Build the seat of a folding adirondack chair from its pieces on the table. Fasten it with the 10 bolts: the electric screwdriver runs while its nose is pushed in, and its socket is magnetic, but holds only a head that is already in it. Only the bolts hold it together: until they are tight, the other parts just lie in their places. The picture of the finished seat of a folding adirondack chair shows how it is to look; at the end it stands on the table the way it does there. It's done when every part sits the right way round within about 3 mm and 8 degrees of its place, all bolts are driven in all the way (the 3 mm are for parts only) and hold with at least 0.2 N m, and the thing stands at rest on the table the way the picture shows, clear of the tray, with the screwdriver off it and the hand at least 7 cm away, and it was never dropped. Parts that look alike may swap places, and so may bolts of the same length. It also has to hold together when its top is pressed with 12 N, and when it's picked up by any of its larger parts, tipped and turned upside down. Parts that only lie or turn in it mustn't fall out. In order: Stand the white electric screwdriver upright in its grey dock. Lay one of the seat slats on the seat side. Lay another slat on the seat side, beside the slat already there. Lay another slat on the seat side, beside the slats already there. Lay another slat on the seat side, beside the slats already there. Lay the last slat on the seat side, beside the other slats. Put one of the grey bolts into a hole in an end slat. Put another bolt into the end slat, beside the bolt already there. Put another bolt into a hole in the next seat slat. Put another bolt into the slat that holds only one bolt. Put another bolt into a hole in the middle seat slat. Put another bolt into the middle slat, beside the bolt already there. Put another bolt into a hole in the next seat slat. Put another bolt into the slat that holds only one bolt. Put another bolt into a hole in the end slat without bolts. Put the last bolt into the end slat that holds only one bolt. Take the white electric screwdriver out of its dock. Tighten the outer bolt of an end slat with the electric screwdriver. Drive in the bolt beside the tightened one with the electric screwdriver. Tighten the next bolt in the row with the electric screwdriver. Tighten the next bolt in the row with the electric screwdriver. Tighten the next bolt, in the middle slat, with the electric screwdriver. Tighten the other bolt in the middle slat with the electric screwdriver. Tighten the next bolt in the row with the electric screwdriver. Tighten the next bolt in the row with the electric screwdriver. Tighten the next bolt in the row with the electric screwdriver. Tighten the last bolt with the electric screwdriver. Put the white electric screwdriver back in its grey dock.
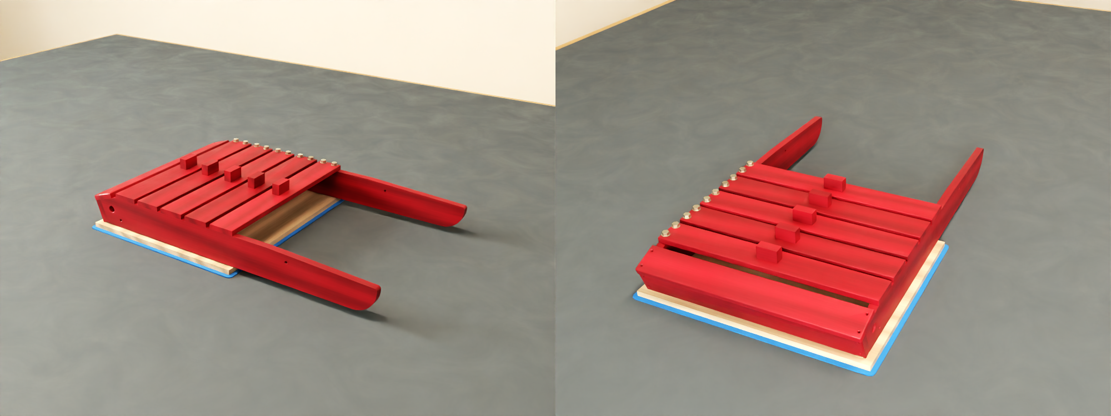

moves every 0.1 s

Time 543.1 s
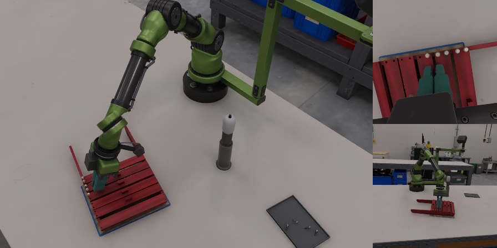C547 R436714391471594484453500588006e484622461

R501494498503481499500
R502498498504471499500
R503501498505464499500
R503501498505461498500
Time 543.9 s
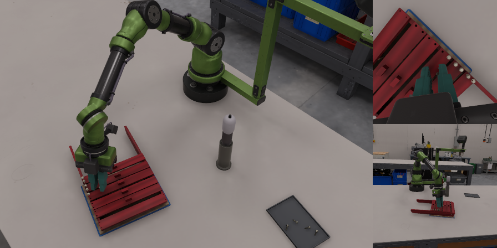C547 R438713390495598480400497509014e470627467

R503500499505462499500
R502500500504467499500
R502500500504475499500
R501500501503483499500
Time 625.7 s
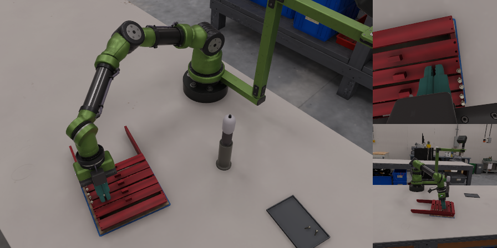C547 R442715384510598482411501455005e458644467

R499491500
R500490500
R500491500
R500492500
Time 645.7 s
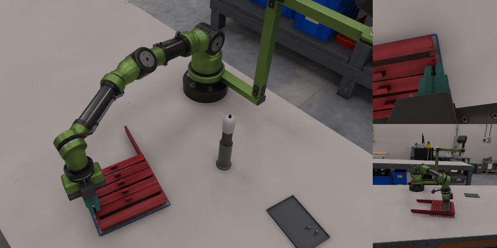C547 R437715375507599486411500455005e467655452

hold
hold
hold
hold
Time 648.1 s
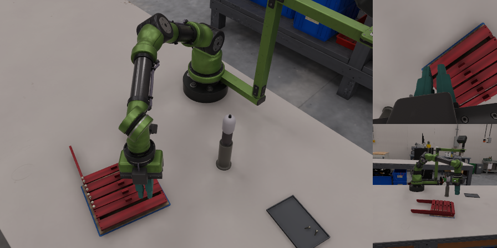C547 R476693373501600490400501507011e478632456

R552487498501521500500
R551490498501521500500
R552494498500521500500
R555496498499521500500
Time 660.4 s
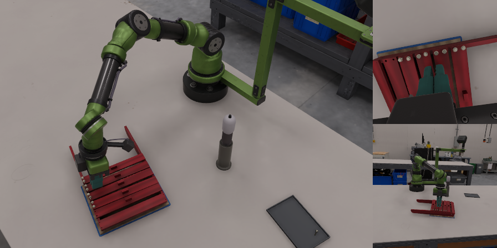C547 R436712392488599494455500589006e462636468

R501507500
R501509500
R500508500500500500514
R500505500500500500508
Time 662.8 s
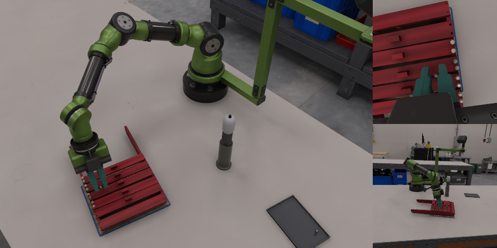C547 R439712390513596475411500454014e452644478

R500500500
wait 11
R500502500
R501506500
R501507501
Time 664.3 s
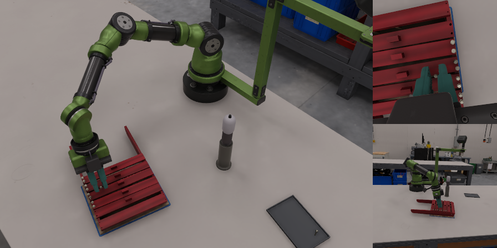C547 R439713390513596475411500454014e451644478

R501505501
R500503501
R500503500
hold
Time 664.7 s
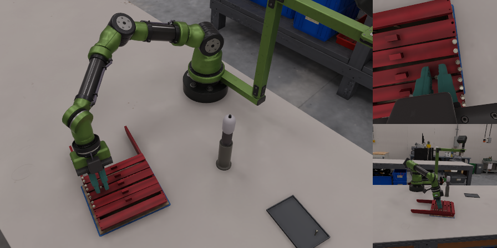C547 R439715390513596475411500454014e451645478

R500501500
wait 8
R500500500500500500486
hold
hold
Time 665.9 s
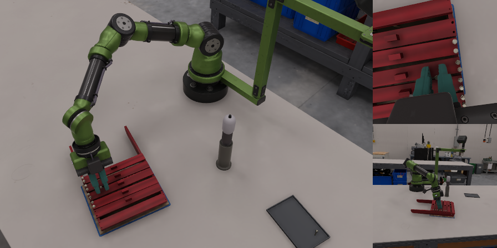C547 R439715390513596475411500454007e451645478

hold
hold
hold
R500499500
R500496500
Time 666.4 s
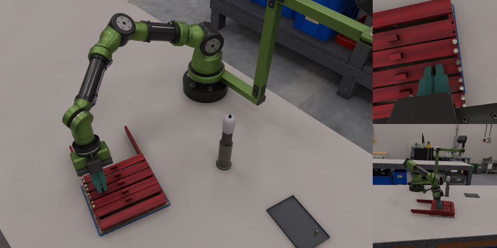C547 R439715390513596475411500454005e451645478

R500492499e500500500
R500490499
R500491501
R500491501
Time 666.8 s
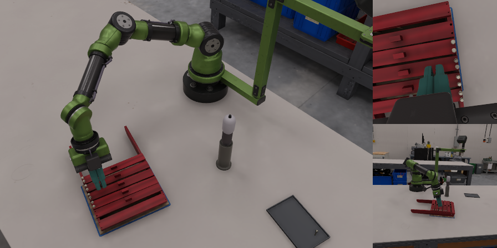C547 R439711390513596475411500455005e451644479

R501493497
R501496488
R500499479
R499500474
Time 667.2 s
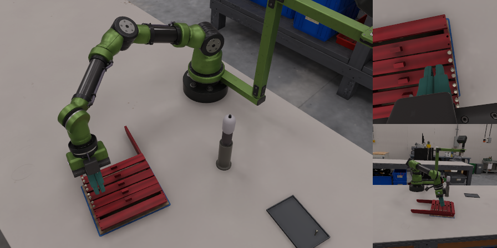C547 R439710384513596475411500454005e453645474

R499499472
R500499472
R500500475
R500503482
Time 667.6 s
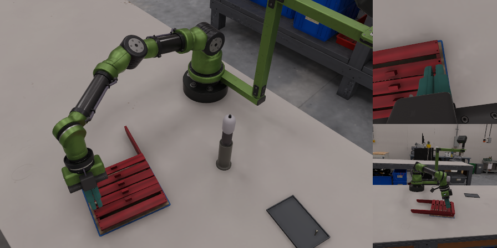C547 R439709373513596475411500454005e460651460

R500505489
hold
hold
hold
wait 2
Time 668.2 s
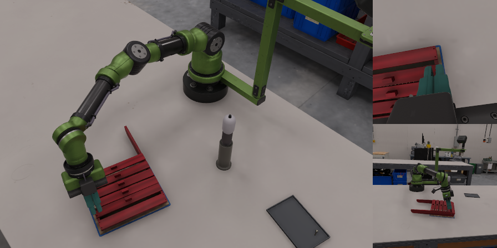C547 R439710371513596475411500454005e462654457

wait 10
R498501500
R496503501
R497503501
R498502500
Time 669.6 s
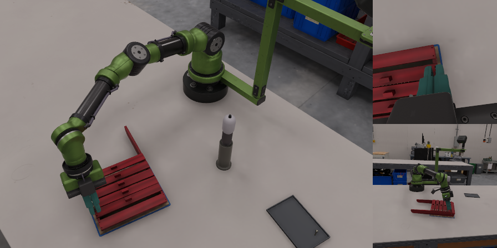C547 R438711372513596475411500454005e462654457

R500502500
R501503500
hold
R500501500
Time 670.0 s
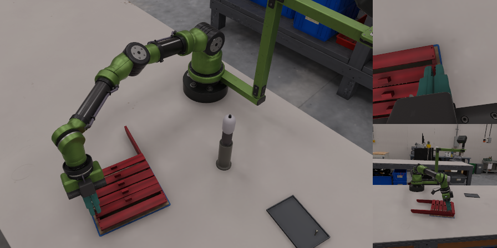C547 R438712371513596475411500454005e462655457

hold
R500501500
hold
R501501500
hold
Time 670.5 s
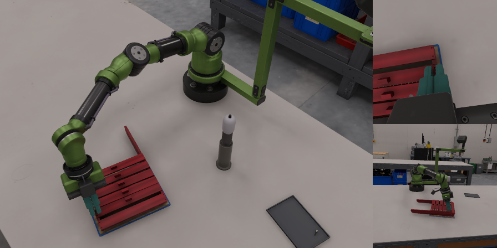C547 R438713371513596475411500454005e462655457

R499500500
hold
R500501500
hold
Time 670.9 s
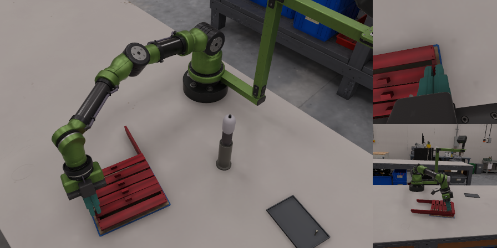C547 R438713371513596475411500454005e462655457

R500500501
R500501501
R500501499
R500502499
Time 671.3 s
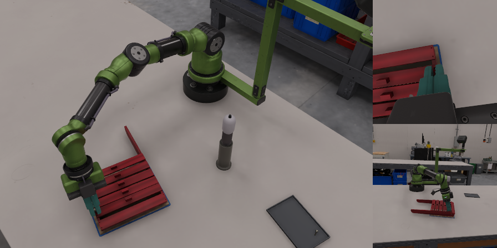C547 R438713371513596475411500454005e462655457

R500503499
R501503500
R501502500
R500501500
R500502500
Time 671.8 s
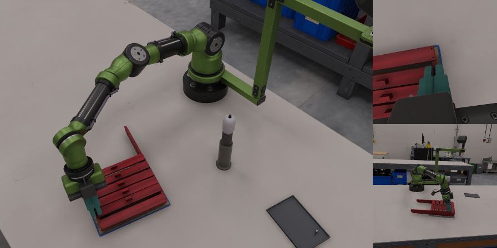C547 R439714371513596475411500454005e462656457

hold
R500502499
hold
R500501499
hold
R501501499
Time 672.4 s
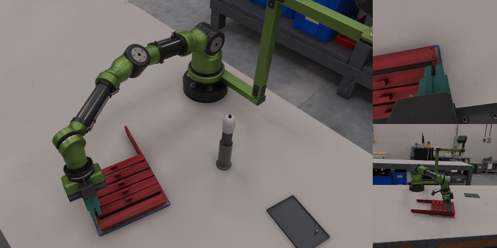C547 R438714371513596475411500454005e462656456

R501501500
R501501501
hold
hold
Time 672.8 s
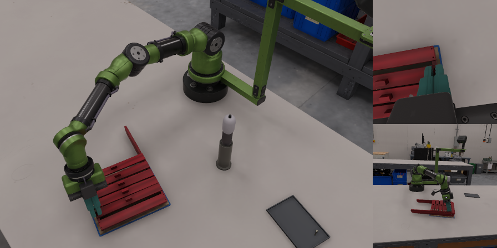C547 R439714371512596475411499454005e461655457

R500501501
hold
R499501500
hold
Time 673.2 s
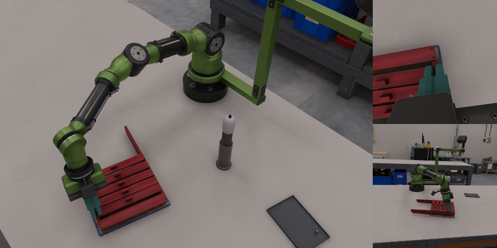C547 R439714371513596475411500454005e462656457

hold
R499501499
hold
R500501500
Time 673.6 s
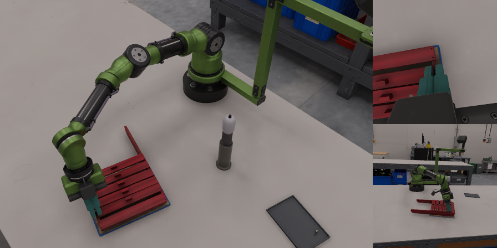C547 R439714371513596475411500454005e462656456

hold
hold
hold
hold
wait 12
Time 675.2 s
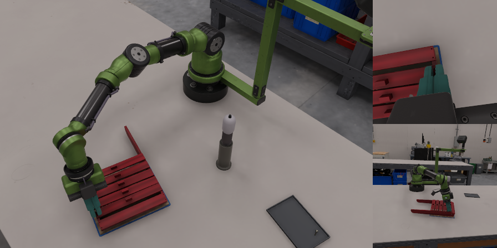C547 R439714371513596475411500454005e462656457

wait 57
R500501500500500500515
R500501500500500500506
hold
hold
hold
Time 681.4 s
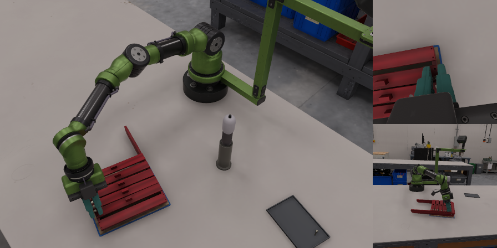C547 R439715371513596475411500455011e462656457

hold
hold
R500496500
R500492500
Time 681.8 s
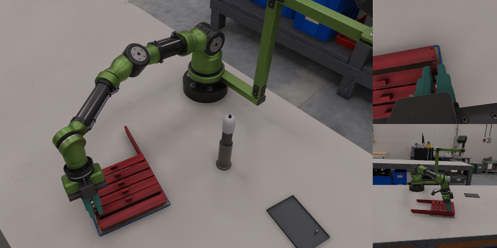C547 R439714371513596475411500454011e462656457

R503486500501501500500
R507481500
R520484499503504501500
R537493500505508501500e503482505
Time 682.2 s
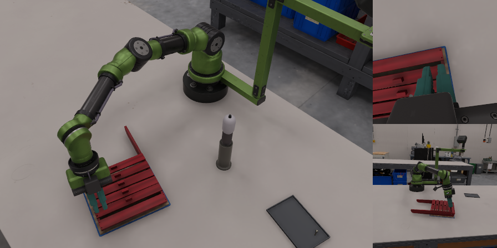C547 R445707371511597478409501459011e463651457

R548500499506511502500
R550501498505512503500
R551501497504511503500
R549500497504511503500
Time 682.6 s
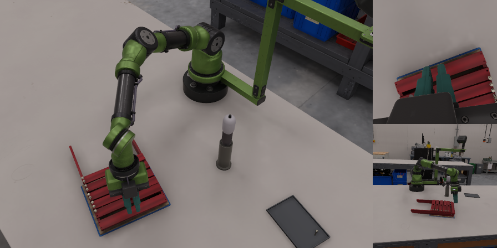C547 R467708370504599484403499475011e468643457

R550500498503511504500
R551501498502511504500
R550502497501512504500e522493488
R550501495500512504500
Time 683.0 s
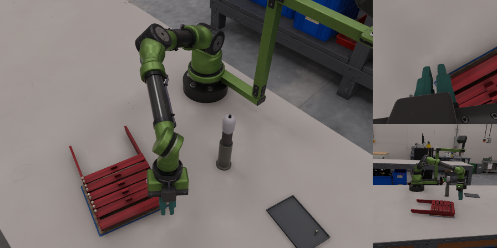C547 R488708369494599487401493491011e477638452

R551501495499511504500
R551502497498511504500
R550503498497511504500
R551504498497511504500
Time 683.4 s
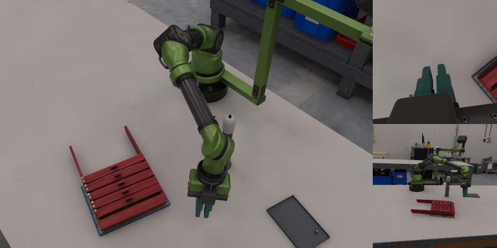C547 R510709367486598485401487508011e490635447

R552504497496511504500e532503487
R552504496494510504500
R551504496493510503500
R551503495492510503500
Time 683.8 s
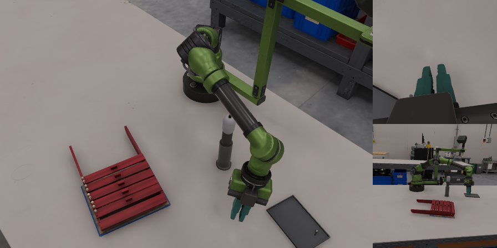C547 R533711366477595480405483525011e504636442

R552502495492510502500
R553502496491510501500
R552503496490509500500
R553504495490509500500e538515496
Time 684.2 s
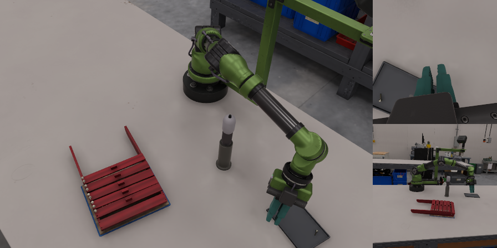C547 R555712364472592471410485541011e522640439

R552504494489509499500
R552504495489508498500e538522499
R545503495489507497500e530524499
R538503496490506497500e522523499
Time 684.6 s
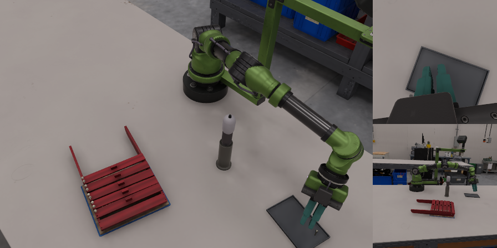C547 R576714361470587461415495553011e538650438

R529505497492504497500e515525498
R517512498496502499500e507524496
R506515499
R502509500
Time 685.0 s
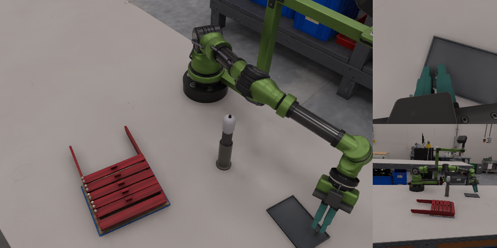C547 R583718361470585457417499556011e543659437

hold
hold
hold
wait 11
R502504499499501500500e499513498
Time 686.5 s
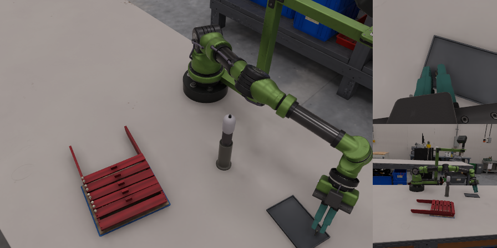C547 R583719361470585457417499556011e543659437

R501510498499504500500e501527496
R498513498500505499500e502528497
R497511499500503500500e501520499
R498508500500502500500
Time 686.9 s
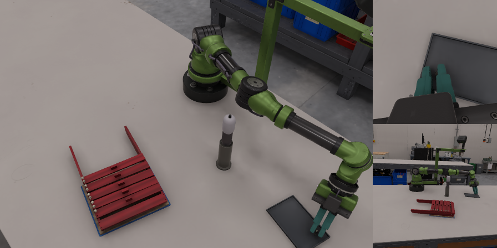C547 R583723360469585458420500560011e543669436

R499507500
R500504500
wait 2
R500502500500500500489
hold
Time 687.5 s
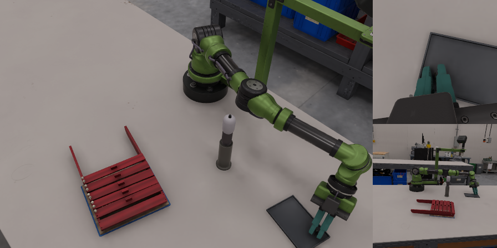C547 R582724360468585458420500561011e543670436

hold
hold
hold
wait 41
R500496500
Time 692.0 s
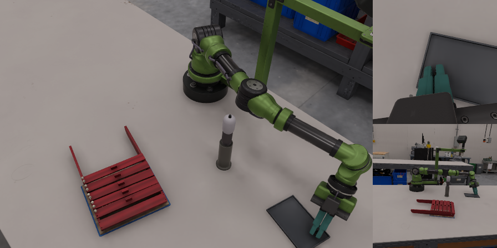C547 R582724360468585458420500561006e543670436

R500486501
R501473501
R501463500e501492501
R497459501
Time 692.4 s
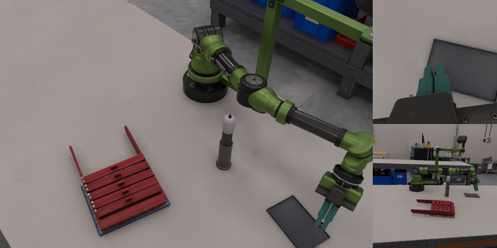C547 R583712361469586459420500560006e543666436

R485461503
R473466505500502501500e468470495
R460480509500504500500e455469495
R451491511501505500500e448471498
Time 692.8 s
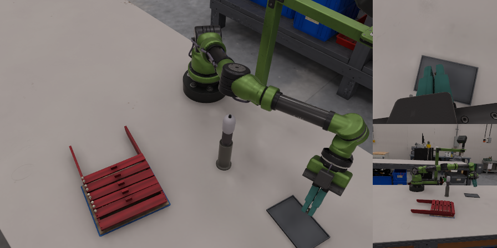C547 R569700364467585459422500563006e530655435

R448496511501505500500
R449497510501505500500
R449496510501505500500
R449496509501505500500
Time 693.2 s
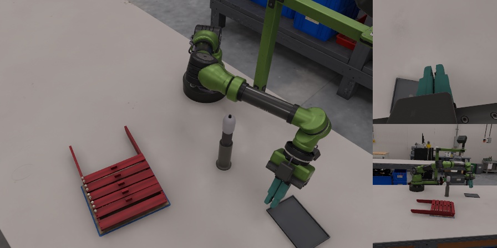C547 R547698368464585462427500568006e508647436

R450496509501505500500e459493510
R450496510500505500500
R449496511500505500500
R448498512500505500500e461496517
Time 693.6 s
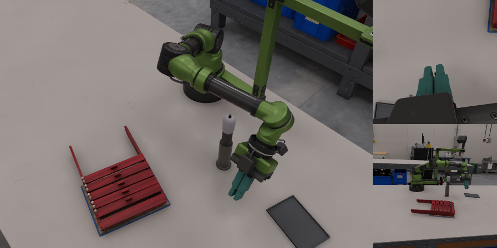C547 R525696372462585464432500573006e490644442

R447501512501505500500
R448501512501505500500
R451499512500505501500
R452499512500505501500e470500522
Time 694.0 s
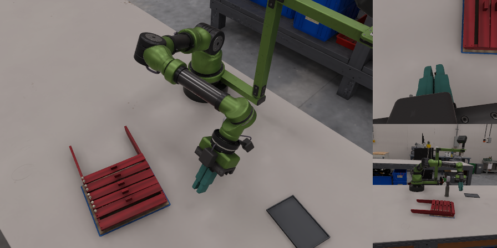C547 R503696378459585467437500578006e475643451

R452501512500505500500
R451504511500505500500
R452505509500504500500
R452504509501504500500e478506522
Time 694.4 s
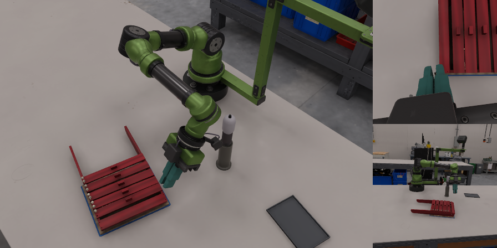C547 R482698382457585470443500582006e463644461

R452502510501505500500
R450502510500505500500
R449503511500505501500
R449504511500505501500e483507522
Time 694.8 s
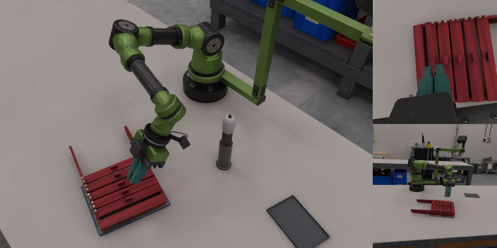C547 R460699387455585474449499586006e454645471

R450505510500504500500
R453506508500504500500
R459506508500504500500
R468505507500503500500
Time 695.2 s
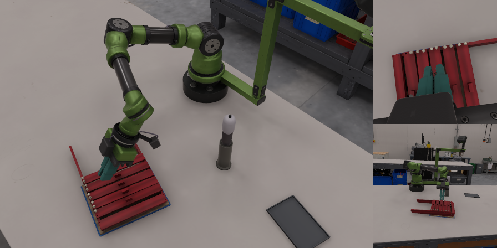C547 R441701391454585476454500589006e449649479

R477504506
R486503504500501501500e496506505
hold
hold
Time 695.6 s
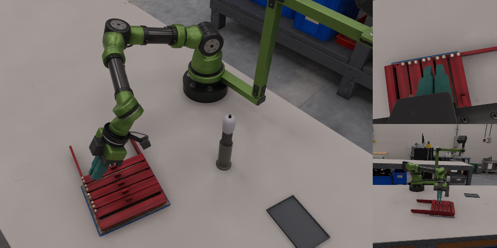C547 R436702392453585477455499589006e447651481

hold
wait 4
Re501496501
Re506483501
Re511472500
